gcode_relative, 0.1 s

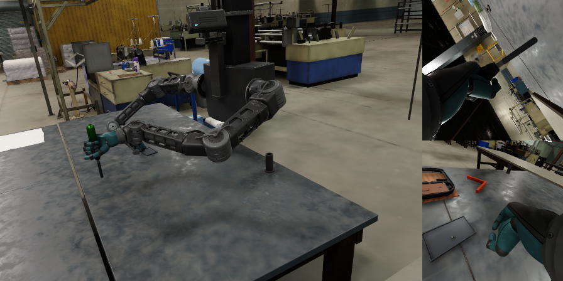R 251 -594 50, -29 -15 -95, -44 90 -1, 1, tips 18 35 106, 18 59 108, 7 43 74, -10 40 66. L 715 -72 337, 87 48 -8, -48 88 3, 0, tips 35 -64 103, 20 -38 67, 6 -37 67, -9 -35 61. Base. Camera 1036 1059 772, -59 -72 -36, -75 65 -8

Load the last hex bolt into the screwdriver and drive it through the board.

T1 G91 G1 X-14.2 Y-14.1 Z-2.6 A0.0 B0.3 C2.0 S1.4
T2 M100 (index) -1.1 -0.1 -0.8
